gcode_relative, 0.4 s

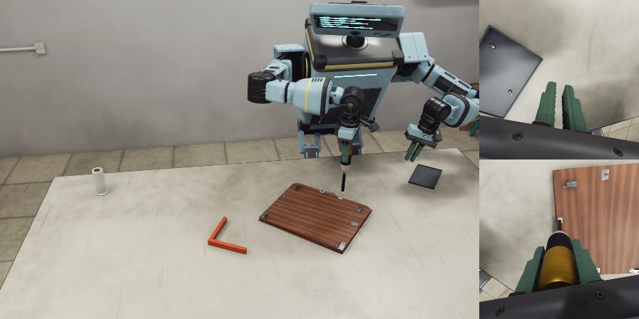R 511 -122 200, 0 1 -100, 87 -50 -1, 35. L 398 166 100, 0 -31 -95, -24 -92 30, 10. Base. Camera 1791 -573 995, -85 6 -52, 8 100 -3

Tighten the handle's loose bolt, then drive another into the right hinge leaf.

T1 G91 G1 X0.0 Y0.0 Z0.0 A0.0 B0.0 C0.0 S24.8
T2 G91 G1 X-37.0 Y53.7 Z-29.9 A14.7 B0.9 C19.2 S10.2
